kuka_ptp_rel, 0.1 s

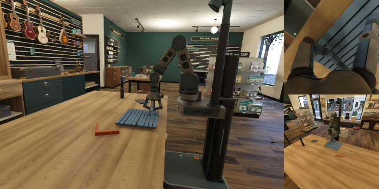R joints -72 82 13 141 -8 27 -5, 362 157 32, 0 12 -99, 100 -3 0, 0, tips 0 -7 127, 119 0 143, 0 7 127, -119 0 143. Torso joints 533. Base. Camera 289 1224 398, 14 -97 -21, -99 -15 4

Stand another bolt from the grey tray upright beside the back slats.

PTP_REL {A1 0.07, A2 0.01, A3 0.35, A4 0.01, A5 0.02, A6 -0.33, A7 -0.14}
